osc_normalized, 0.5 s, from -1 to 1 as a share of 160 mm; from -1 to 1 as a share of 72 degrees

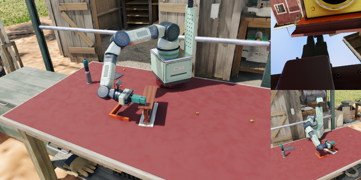R 328 382 158, -79 60 -5, -60 -80 -2, 6. Camera 602 1270 760, -22 -84 -50, -95 29 -7

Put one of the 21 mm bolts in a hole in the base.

[0.001, -0.002, -0.041, 0.000, 0.000, 0.000, 1.00]
